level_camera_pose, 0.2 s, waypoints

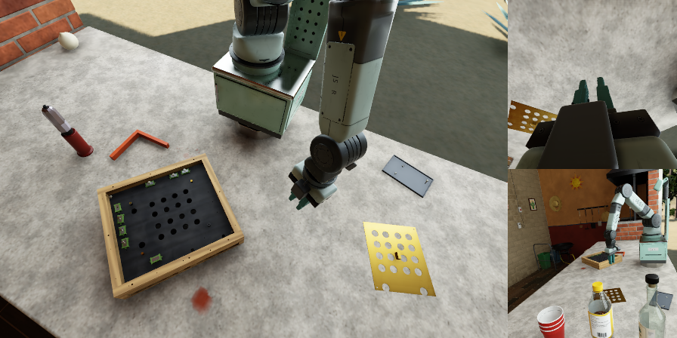R 150 534 255, -9 100 1, -58 -6 81, 19. Camera 644, 5 84 54, 100 -6 0
R538634314491600501442494581019

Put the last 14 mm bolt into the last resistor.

R550634316491600500441494580013
